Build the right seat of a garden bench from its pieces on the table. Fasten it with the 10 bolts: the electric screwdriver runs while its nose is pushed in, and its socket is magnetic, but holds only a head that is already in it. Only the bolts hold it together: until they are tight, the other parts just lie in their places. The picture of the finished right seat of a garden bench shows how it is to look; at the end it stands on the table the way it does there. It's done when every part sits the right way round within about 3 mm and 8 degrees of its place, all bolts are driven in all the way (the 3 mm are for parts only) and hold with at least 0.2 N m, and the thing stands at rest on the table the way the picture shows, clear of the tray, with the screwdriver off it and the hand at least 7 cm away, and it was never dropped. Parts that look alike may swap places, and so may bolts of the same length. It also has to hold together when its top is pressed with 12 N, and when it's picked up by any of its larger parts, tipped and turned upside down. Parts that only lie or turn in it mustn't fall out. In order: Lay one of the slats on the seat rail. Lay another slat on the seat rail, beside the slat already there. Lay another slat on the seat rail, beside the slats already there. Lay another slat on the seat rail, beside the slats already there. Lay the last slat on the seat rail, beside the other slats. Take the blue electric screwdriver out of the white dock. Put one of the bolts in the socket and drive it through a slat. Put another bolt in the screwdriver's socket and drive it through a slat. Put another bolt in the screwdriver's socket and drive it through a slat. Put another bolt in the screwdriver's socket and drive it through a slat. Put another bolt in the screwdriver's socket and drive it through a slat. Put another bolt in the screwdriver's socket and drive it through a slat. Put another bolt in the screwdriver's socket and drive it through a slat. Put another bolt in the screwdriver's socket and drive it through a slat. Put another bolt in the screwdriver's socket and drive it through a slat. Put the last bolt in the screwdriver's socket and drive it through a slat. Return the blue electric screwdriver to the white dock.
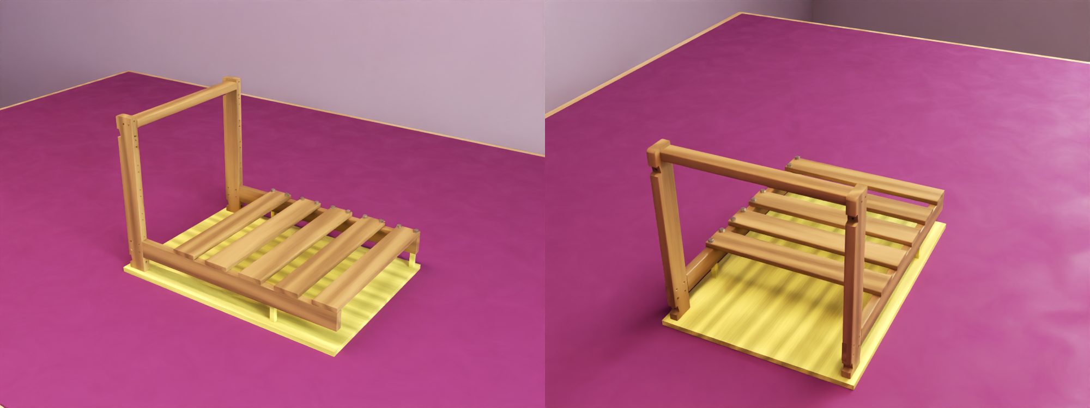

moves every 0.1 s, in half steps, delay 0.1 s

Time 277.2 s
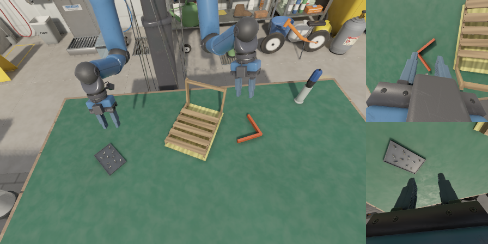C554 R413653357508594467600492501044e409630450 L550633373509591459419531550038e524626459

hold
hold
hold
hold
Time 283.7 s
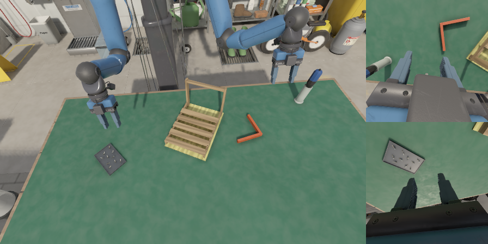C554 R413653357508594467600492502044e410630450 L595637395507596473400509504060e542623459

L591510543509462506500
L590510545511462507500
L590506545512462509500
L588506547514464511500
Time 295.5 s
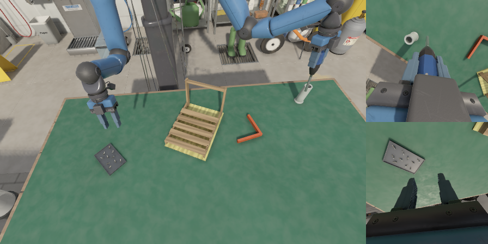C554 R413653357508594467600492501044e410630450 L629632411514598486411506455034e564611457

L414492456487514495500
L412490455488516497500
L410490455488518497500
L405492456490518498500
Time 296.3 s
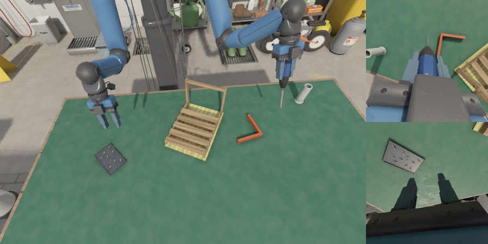C554 R413653357508594467600492501044e410630450 L589630392513593466403505478034e541623459

L413492460496516499500
L413492460496516499500
L411492459498514498500
L413492460498512498500
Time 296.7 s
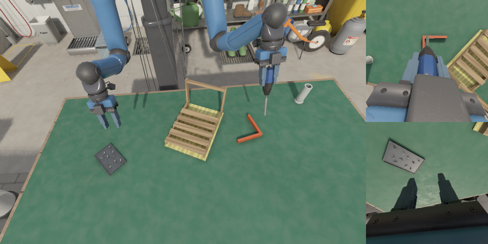C554 R413653357508594467600492501044e410630450 L570629382510592463401506489034e534624458

L420490463497510497500
L433490469495510497500
L452494477495506497500
L468498487
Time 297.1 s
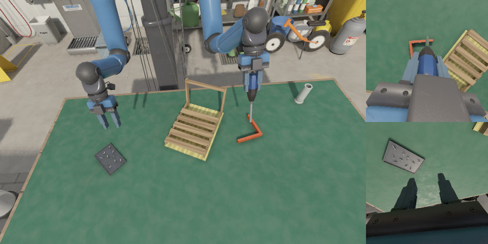C554 R413653357508594467600492501044e410630450 L553627374509591460400509497034e528625455

L485498495498502500500
hold
hold
hold
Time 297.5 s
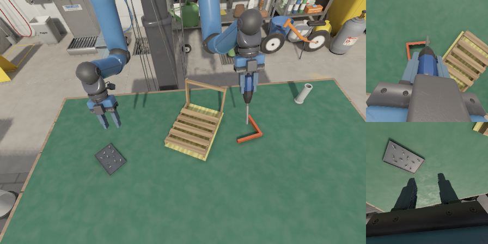C554 R413653357508594467600492501044e410630450 L551628373509591459400509498034e526625455

hold
B499498502
B496490508
B493478517
B490468523
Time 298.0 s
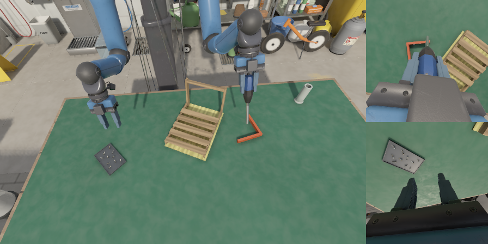C554 R413653357508594467600493503044e408630449 L551628374510591459400509497034e525625456

B488464526
B489467524
B492474519
B495486511
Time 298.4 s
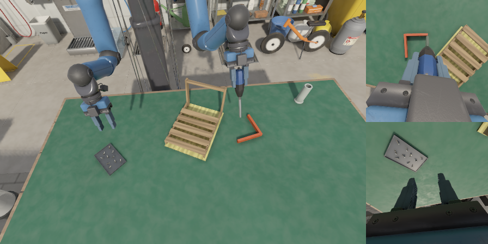C554 R407653355511594468599492510044e397630447 L543627383513591460401510489034e512625463

hold
hold
hold
hold
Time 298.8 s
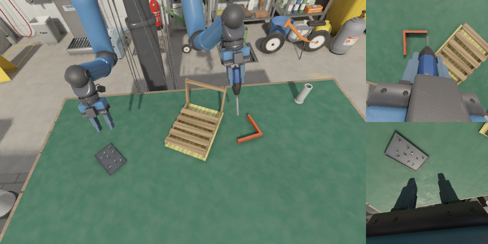C554 R407653354511594468599492512044e394630446 L542628385514591461401509487034e509625464

hold
hold
hold
hold
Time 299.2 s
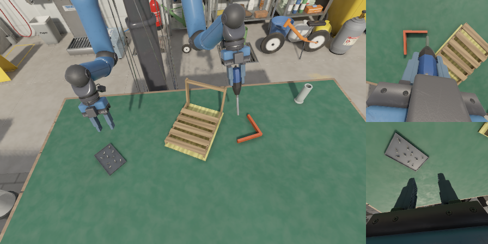C554 R406653354511594468599492512044e394630446 L542627385514591460401510487034e509625464

hold
hold
R497500501 L497498501
R497508501 L496504501
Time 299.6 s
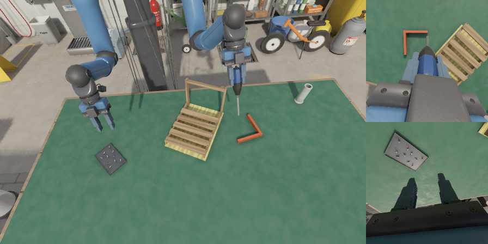C554 R407653354511594468599493512044e394630446 L543628385513591460401509487034e509625464

R497514501e500516500 L497510501e500516500
R500512500 L499512502
hold
hold
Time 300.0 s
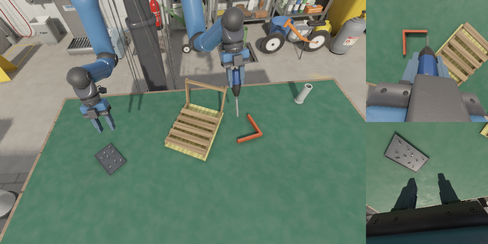C554 R406655355511594468599492512044e394633446 L542630385514591461401509487034e509627464

hold
hold
hold
hold
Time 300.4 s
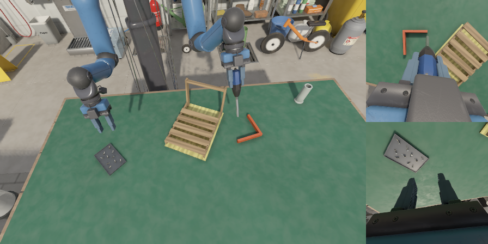C554 R407655354511594468599492512044e394632446 L542630385514591460401509487034e509627464

hold
hold
hold
hold
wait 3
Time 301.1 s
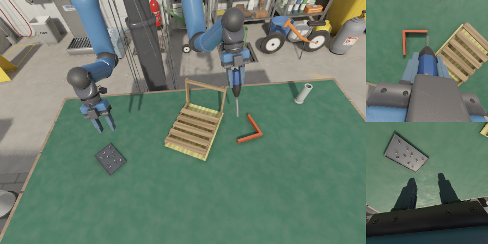C554 R407655354511594468599492512044e394632446 L542630385514591460401509487034e509627464

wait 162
R498502499500498500467 L496498501
R497510497501490504500 L487502500499500502500
R494518492501478509500 L473506499502500507500
R492528485502462513500 L452512499501500515500
R489534482504450518500 L434520497503498522500
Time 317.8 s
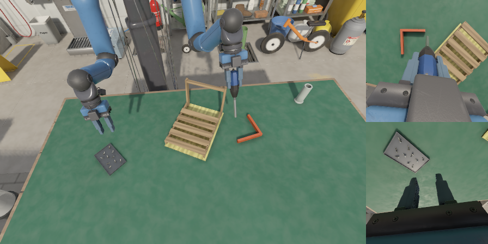C554 R406657353511595469598496520029e394632445 L539631385511591461401507487034e508627465

R487536483504444520500 L419526496505498529500
R487534483504442518500 L411530495506500534500
R489530484504442518500 L404532497508498539500
R490528486505442516500 L401530498509498541500
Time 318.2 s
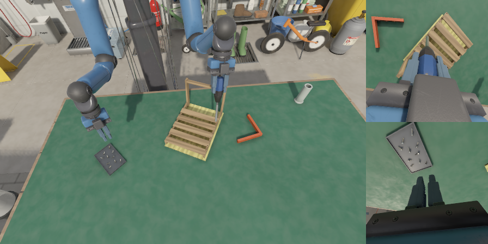C554 R404666349509597476581507558011e394631440 L522637383493593464402487486034e505628466

R490528486506440515500 L404528497511498542500
R488528485506440515500 L404526497511498542500
R490528486506440515500 L404526497512500540500
R490530486506440513500 L406528498512500538500
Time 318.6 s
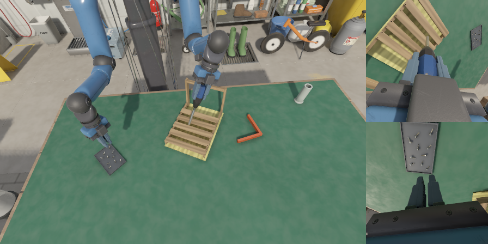C554 R401672346506598484546512588011e394630434 L501644382465589471410459482034e503629467

R490530486507440511500 L410528499512500534500
R490528486507438511500 L414528498511500529500
R490530486508438509500 L430524495508500522500
R489532484508440507500 L449520495506500515500
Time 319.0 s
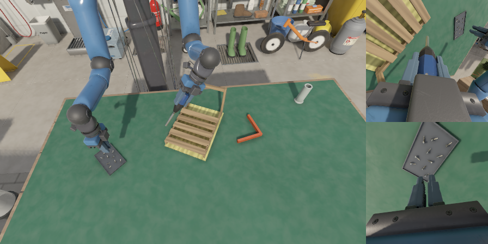C554 R399679343503600491500509600011e394627428 L481651382444580480423440477034e500629468

R487534483508440507500 L468518495
R487536483507448504500 L482512496
R490540486506464502500
R494538492504478501500
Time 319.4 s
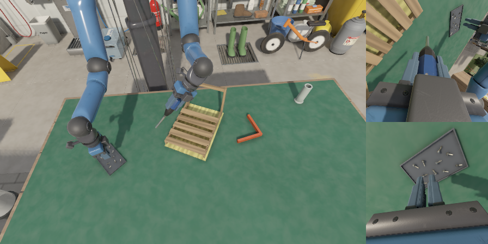C554 R396687339501600499457501590011e394624420 L472655380439577482427436476034e499629468

R496534499
R497524501 L499498502
R499510502
hold
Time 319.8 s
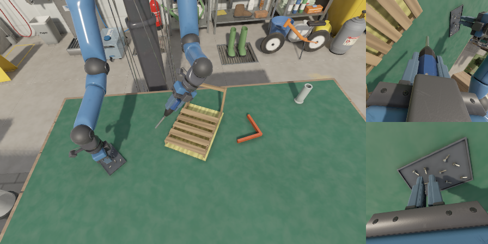C554 R395695338501600501449499586011e394622416 L472656381439577482427436476034e498629468

R502500501
hold
hold
hold
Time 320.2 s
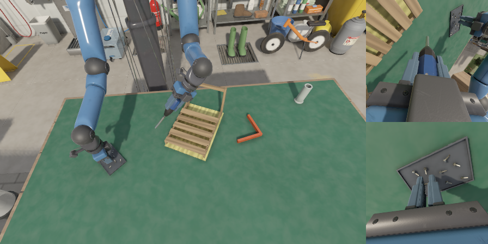C554 R396695338501600501449500586011e394622416 L472656381439577482427436476034e498629468

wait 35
R500500500500500500503
R498504499500502500500
R498508499497506501500
R498510499497506501500
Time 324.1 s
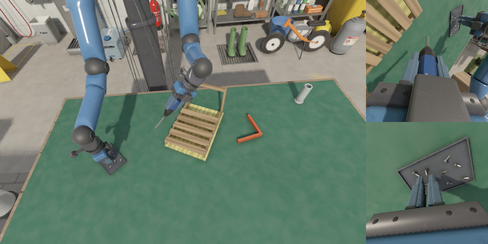C554 R395696337501600501450500587011e394622416 L472656381439577482427436476034e498629468

R499510502500506500503
R498510499500504500503
R498510499500504500497
R498510499
